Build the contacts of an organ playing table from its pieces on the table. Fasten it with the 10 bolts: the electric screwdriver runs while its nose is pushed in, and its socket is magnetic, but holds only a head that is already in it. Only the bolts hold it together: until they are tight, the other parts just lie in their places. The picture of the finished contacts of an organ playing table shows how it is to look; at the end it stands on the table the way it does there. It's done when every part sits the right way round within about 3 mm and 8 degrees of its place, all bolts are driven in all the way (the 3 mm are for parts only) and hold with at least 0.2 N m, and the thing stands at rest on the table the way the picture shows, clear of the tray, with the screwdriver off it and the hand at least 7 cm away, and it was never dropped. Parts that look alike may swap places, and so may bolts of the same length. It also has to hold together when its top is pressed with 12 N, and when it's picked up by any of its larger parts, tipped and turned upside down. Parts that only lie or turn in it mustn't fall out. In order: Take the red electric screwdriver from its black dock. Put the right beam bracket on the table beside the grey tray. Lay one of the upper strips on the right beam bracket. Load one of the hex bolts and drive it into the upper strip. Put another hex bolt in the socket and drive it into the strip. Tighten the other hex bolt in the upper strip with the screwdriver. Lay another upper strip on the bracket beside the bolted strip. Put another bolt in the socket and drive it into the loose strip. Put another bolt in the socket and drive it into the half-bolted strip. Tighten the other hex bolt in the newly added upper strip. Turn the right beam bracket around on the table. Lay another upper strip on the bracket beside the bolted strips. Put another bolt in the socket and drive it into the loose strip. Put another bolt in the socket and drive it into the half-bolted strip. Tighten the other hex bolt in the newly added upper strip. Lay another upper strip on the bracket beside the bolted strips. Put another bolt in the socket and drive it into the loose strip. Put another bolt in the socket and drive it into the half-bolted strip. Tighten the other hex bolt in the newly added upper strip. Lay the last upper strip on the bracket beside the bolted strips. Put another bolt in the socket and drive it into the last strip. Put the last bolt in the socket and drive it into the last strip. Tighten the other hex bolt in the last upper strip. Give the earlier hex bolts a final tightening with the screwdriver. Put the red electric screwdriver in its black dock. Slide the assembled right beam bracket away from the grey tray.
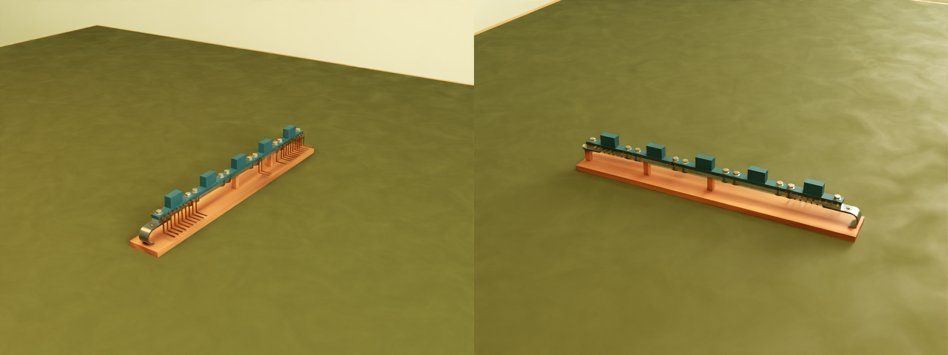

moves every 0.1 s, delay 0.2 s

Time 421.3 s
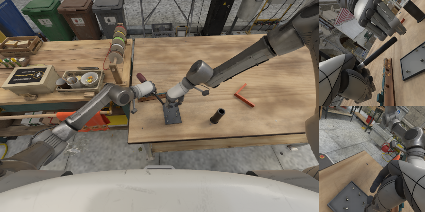C557 R520648348500600501404500474001t518538622i519564623m507547576r489543570e600535335 L491651372521586546419541459000t523432613i522455568m506457569r489459563e394621285 E500558

R513509509501531501500m500500502 L466499499e475482494
R513509509501531500500m500500502 L467502500i501500500r500499499
R512509509501529500500 L468504500
R509508507501523500500 L475505499
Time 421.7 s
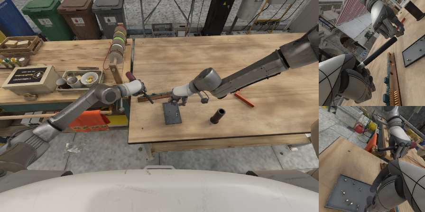C557 R526652353500600500402500520002t518538623i519564623m507546578r489543572e612542328 L477650372521586546419541459000t523432613i522455568m506456569r489459563e382613282 E500558

R506506504501516500500 L484505499500499500500e493496495
R504503502501509500500 L492503499i499500500m499497498
hold
R500499499501501500500
